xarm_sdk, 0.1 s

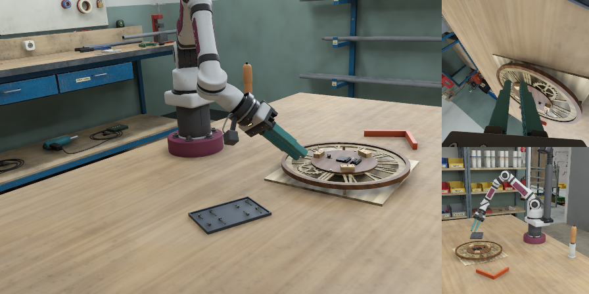R 443 -116 104, 53 51 -68, -84 22 -49, 15. Camera 939 -892 428, -65 69 -31, 74 67 -6
arm.set_servo_cartesian([443.1, -115.8, 103.8, -144.2, 33.2, -83.1])
arm.set_gripper_position(157)

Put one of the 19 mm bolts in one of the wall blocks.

arm.set_servo_cartesian([442.0, -133.9, 98.2, -144.2, 28.9, -75.1])
arm.set_gripper_position(125)
